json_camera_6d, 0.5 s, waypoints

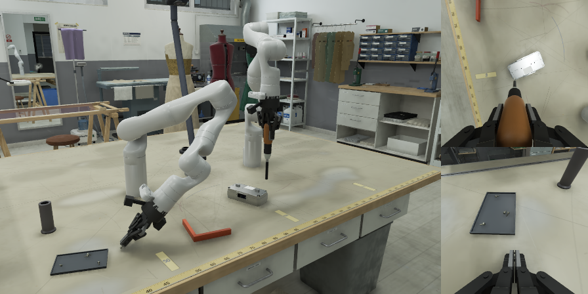R -290 286 1096, -68 73 1, -27 -26 93, 2. L 187 -55 1370, 0 96 27, -47 -24 85, 36. Camera 599, 0 -96 -27
{"right": {"position": [-0.290, 0.286, 1.096], "rotation": [-0.682, -0.630, -0.372, -0.269, -0.257, 0.928], "gripper": 0.002}, "left": {"position": [0.187, -0.055, 1.370], "rotation": [-0.883, 0.125, -0.452, -0.469, -0.238, 0.850], "gripper": 0.036}}

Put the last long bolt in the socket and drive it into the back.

{"right": {"position": [-0.290, 0.286, 1.096], "rotation": [-0.682, -0.630, -0.372, -0.269, -0.256, 0.928], "gripper": 0.017}, "left": {"position": [0.187, -0.056, 1.369], "rotation": [-0.883, 0.125, -0.452, -0.469, -0.238, 0.850], "gripper": 0.020}}
